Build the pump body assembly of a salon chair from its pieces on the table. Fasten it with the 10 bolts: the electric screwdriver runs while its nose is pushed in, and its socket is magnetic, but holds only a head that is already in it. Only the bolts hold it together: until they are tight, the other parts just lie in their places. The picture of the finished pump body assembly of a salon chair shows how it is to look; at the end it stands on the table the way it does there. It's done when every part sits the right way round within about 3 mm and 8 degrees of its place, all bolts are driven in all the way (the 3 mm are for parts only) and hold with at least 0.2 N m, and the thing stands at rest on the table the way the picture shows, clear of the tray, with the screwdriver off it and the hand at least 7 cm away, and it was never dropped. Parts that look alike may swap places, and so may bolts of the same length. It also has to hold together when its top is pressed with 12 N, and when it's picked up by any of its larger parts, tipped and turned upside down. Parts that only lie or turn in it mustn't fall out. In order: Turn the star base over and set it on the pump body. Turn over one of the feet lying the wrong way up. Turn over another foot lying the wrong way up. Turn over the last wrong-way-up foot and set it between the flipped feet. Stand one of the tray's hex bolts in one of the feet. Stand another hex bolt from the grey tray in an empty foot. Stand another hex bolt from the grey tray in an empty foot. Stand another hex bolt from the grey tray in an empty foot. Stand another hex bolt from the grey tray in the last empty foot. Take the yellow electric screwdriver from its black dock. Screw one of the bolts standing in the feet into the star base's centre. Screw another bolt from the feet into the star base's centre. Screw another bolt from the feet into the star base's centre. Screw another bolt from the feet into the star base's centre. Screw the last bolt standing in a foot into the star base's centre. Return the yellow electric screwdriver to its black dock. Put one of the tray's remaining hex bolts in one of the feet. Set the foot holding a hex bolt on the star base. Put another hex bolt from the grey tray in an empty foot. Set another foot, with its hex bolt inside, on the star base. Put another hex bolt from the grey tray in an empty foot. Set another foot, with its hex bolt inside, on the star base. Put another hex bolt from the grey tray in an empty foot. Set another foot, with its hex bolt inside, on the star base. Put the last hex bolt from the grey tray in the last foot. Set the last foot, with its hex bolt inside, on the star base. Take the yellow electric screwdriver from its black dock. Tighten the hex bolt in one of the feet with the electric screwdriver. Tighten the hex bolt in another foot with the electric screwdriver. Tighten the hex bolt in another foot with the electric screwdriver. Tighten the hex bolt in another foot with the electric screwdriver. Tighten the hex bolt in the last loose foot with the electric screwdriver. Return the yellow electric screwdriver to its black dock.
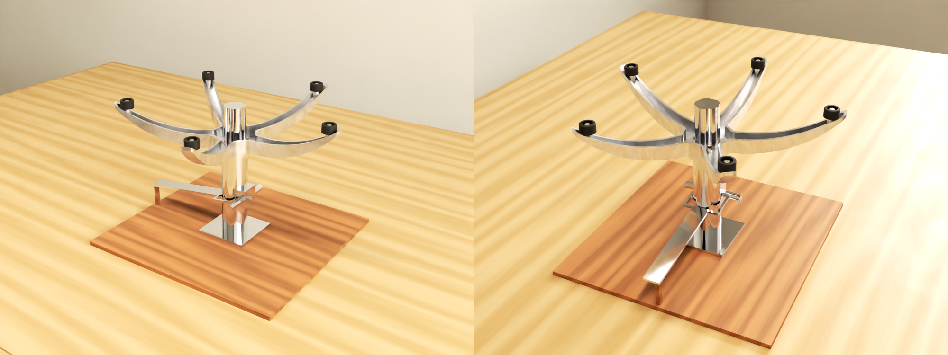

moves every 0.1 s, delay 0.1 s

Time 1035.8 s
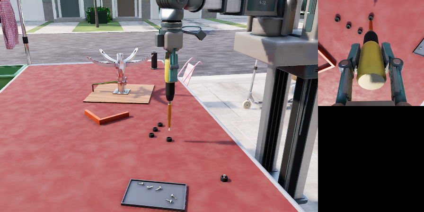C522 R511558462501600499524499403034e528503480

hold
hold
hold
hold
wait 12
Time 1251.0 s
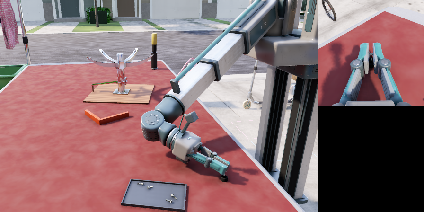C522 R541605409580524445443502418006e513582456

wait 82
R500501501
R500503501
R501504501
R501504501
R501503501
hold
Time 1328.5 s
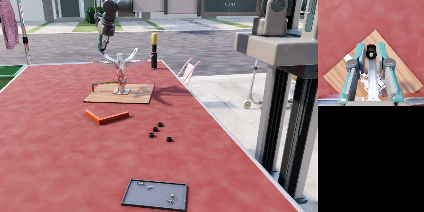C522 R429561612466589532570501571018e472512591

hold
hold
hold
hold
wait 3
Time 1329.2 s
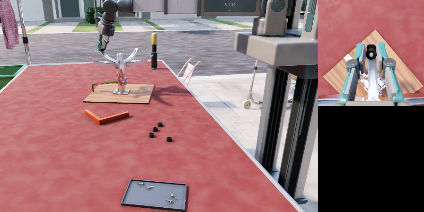C522 R429561612466589532570501571018e472512591

hold
hold
hold
hold
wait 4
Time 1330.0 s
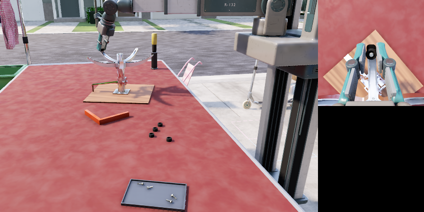C522 R429561612466589532570501571018e472512591

hold
hold
hold
hold
hold
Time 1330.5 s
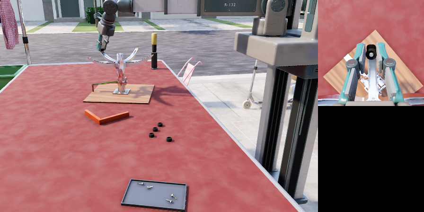C522 R429561612466589532570501571018e472512591

hold
hold
hold
hold
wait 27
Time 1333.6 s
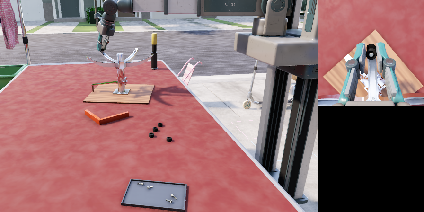C522 R429561612466589532570501571018e472512591

hold
hold
hold
hold
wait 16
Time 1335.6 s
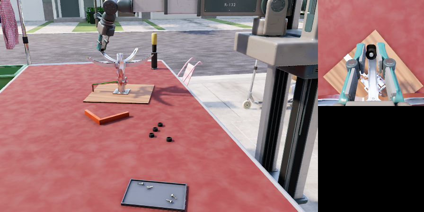C522 R429561612466589532570501571018e472512591

hold
hold
hold
hold
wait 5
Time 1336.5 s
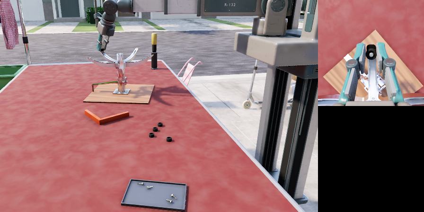C522 R429561612466589532570501571018e472512591

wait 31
R500500500500500500515
R500500500500500500508
hold
hold
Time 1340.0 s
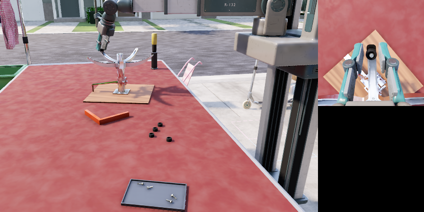C522 R429561612466589532570501571033e472512591

R500498500
R501496499
R501491499
R502486498
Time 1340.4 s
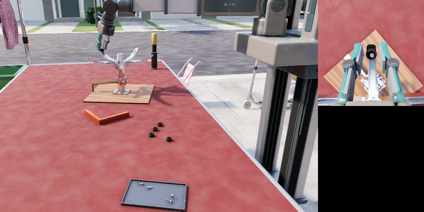C522 R429560612466589532570501571026e472511591

R501485498
hold
R500495499
hold
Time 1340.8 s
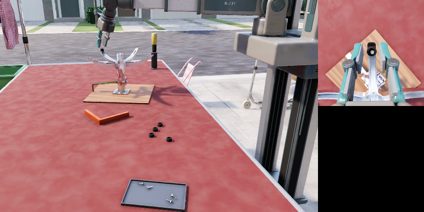C522 R429556612466589532570501571026e472508591

hold
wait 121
R500499498500500500491
R502498490500499499500
R506496478
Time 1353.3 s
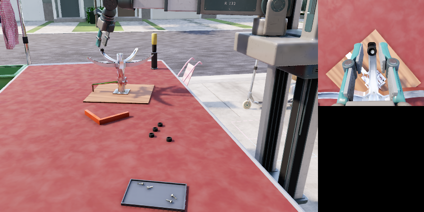C522 R429556611467589532570501571023e472507590

R511495463500497498500
R515495450501496498500
R517496441501495497500
R518498435501494496500
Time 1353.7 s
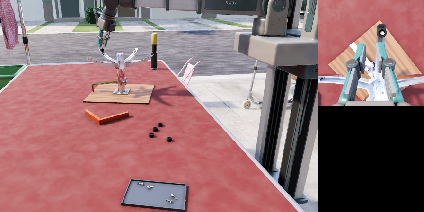C522 R433555600467589531568500573017e475506583

R519499433500493495500
R519499432500492494500
R520499433500491494500
R520499433501490494500
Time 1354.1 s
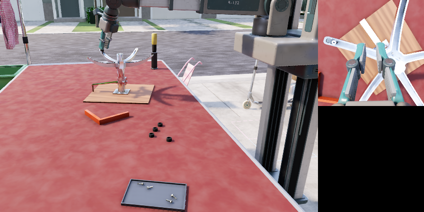C522 R440554576470591529561495579017e481505561

R520499432501489494500
R520499432501489494500
R519499431500488493500
R519499431500488493500
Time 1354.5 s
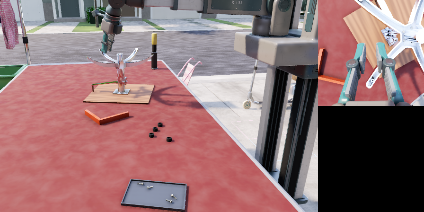C522 R446554557472592528552490585017e484504548

R519500430500487492500
R519500430500487492500
R520499430499486492500
R521499431499486492500
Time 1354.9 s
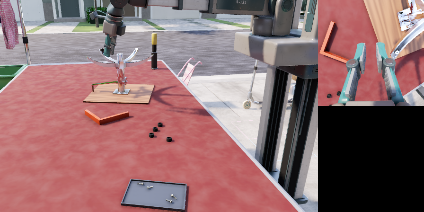C522 R452553535476594524539486591017e488503531

R521499431499486493500
R521500431499485493500
R520501430499485493500
R520501430499485492500
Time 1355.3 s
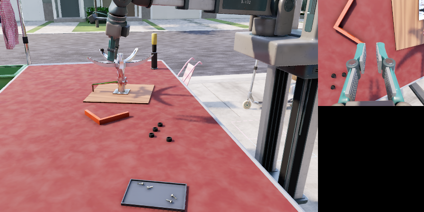C522 R459553511481596520520484597017e492502510

R520502430498485492500
R519503430498484493500
R519505430498484493500
R519508431498484493500
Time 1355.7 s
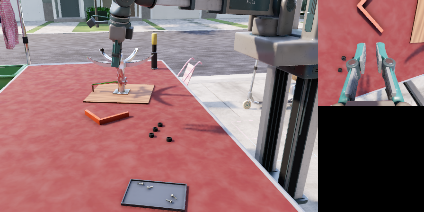C522 R465554491485597516505484599017e494501497

R518511431498484493500
R518515433498484494500
R518520434497485494500
R518524435497485495500
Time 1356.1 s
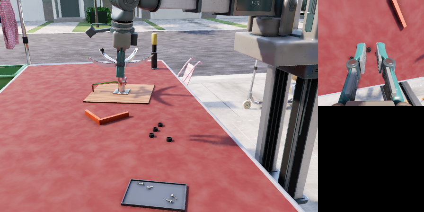C522 R471557470489599513486486598017e496503479

R519528436497485495500
R519530437497486495500
R519532439497486495500
R518534440497487495500
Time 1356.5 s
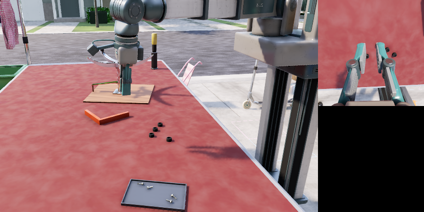C522 R477566450493599509470490595017e499510463

R517537440497487496500
R516539440497488496500
R516541441497488497500
R516540441497489497500
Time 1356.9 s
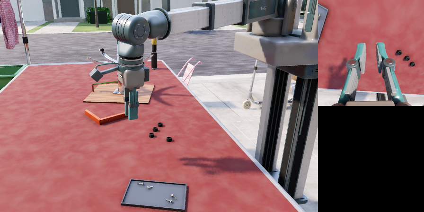C522 R482578431497600505457494590017e501520447

R517541442497490497500
R517540443498491497500
R516540447498492497500
R515537451498493498500
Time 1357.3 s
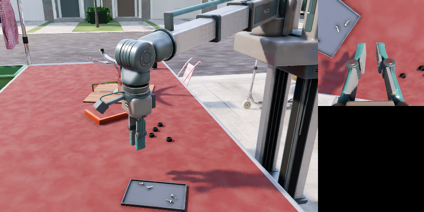C522 R489592410500600502446498584017e504534427

R513534457498494499500
R511530464498495499500
R507527474
R505524483
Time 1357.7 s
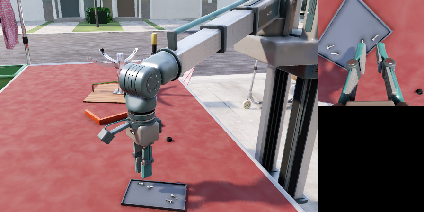C522 R492602399501600501441500581017e506541418

R502516491
hold
hold
hold
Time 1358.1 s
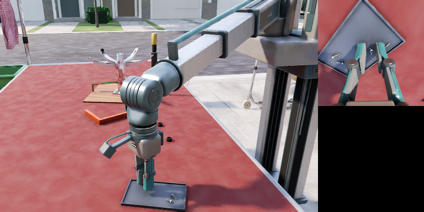C522 R493607396501600500441500580017e507547414

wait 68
R500501500500500500493
R499502500500499500500
R499503499
R498505499
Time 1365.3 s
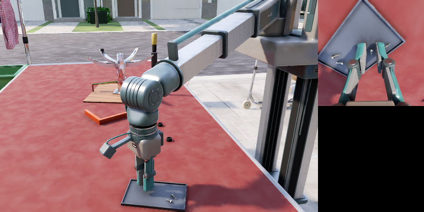C522 R493607396501600500440500580011e507547414

R499506499
R500507500
R500506500
R500505500
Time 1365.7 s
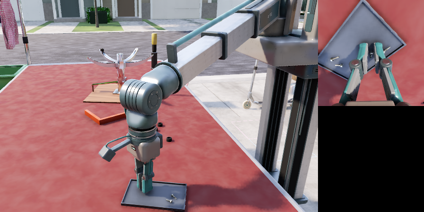C522 R493609395501600500440500580009e507549414

hold
hold
R500501499500500500495
R500501499500500500495
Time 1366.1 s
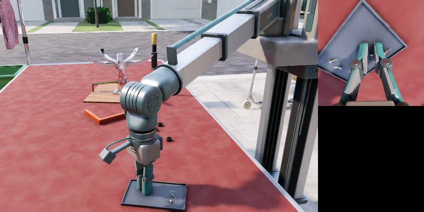C522 R493610395501600500440500580010e507550414

R500501500500500500495
R500501500
hold
hold
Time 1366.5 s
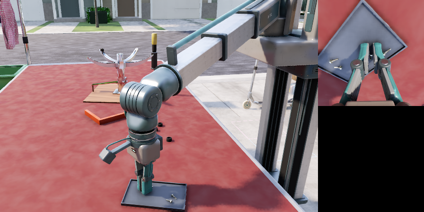C522 R493610395501600500440501580006e507550414

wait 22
R501497503501501501500
R504490509502503502500
R508485520504507505500
R513484532508513510500
R516488542512519515500
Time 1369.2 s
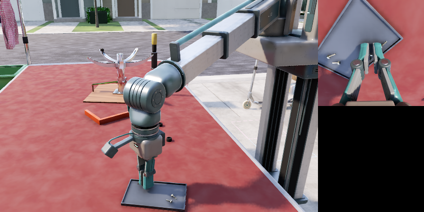C522 R494607399498600503443497582006e508548415

R518491546514524520500
R517493546514527525500
R516493545514528528500
R515494543512528531500
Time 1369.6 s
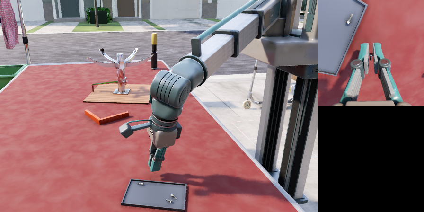C522 R499604413480596520469475592006e522546421

R515494541510527533500
R515493540508525536500
R515493539506523537500
R515493539503521538500
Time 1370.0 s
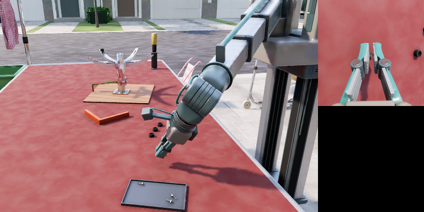C522 R505602428453579540514461591006e543553426

R515494540501518539500
R515495541499515540500
R515496541498513540500
R514496542496510539500
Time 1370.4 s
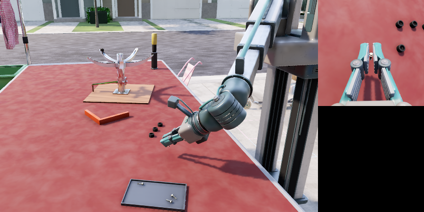C522 R510601439435558550542472587006e554560431

R514497543496507536500
R512500543496505531500
R510505540498503524500
R505509533499502516500
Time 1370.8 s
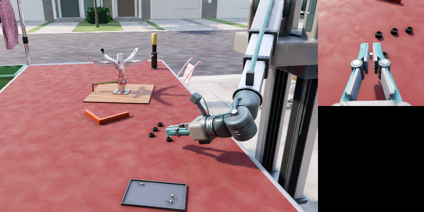C522 R514600452422532553555495583006e565571442

R499513523
R496512514
hold
hold
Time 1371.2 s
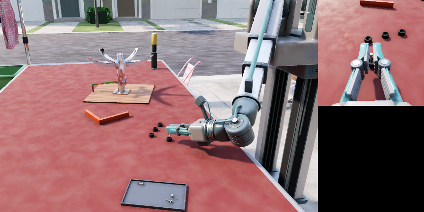C522 R514604460420524554556502583006e567580450

hold
hold
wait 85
R500502500503500498500
R499504500505500497500
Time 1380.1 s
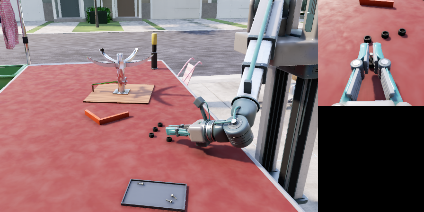C522 R514605460420524554556501583006e567580450

R499505499507500495500
R498505499507500496500
R499504499
R499504500
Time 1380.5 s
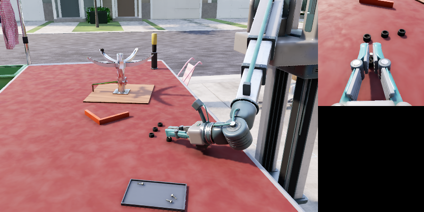C522 R513606460421524556556493582006e566582448

R500502500501501499500
hold
hold
hold
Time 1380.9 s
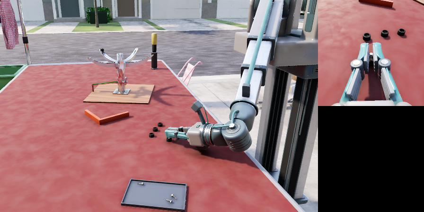C522 R513607460421524557557491582006e566582448

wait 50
R500501500
R500501501
R499502501
R499502501
R499502501
